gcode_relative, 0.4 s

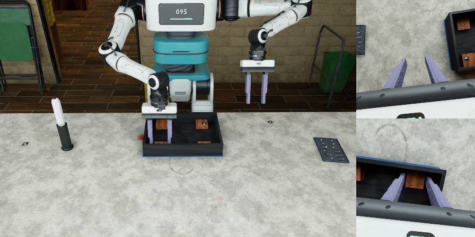R 596 -90 33, 17 0 -99, 0 -100 0, 59. L 458 303 147, 40 0 -92, 1 -100 0, 52. Base. Camera 1538 -31 781, -83 1 -56, 1 100 0

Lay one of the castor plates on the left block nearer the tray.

T1 G91 G1 X-21.2 Y-23.9 Z51.2
T2 G91 G1 X-17.8 Y31.2 Z-27.8 A-1.6 B12.1 C2.8 S13.6
